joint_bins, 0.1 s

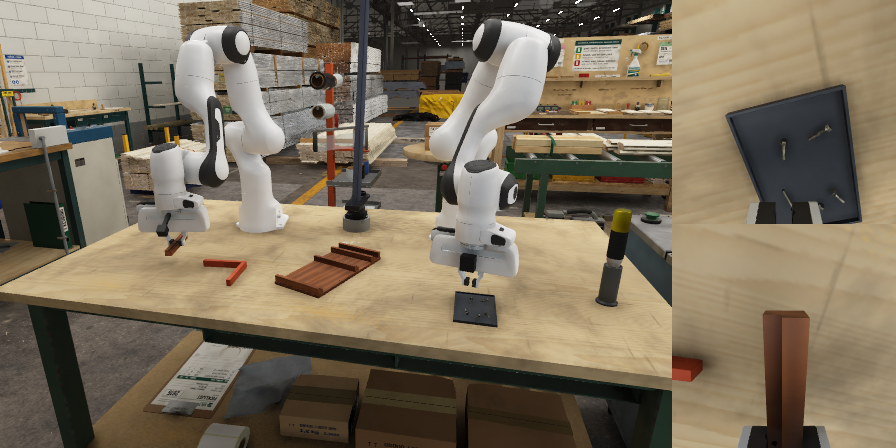R joints -20 9 6 156 -5 14 -24, 446 -451 75, 1 -1 -100, 26 -96 1, 18. L joints -51 24 40 143 -41 24 -170, 510 392 63, 0 0 -100, 27 96 0, 10. Camera 1548 340 538, -92 -25 -31, -25 97 -2

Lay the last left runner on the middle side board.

132 129 134 126 129 129 128 0 128 128 128 128 128 128 128 31
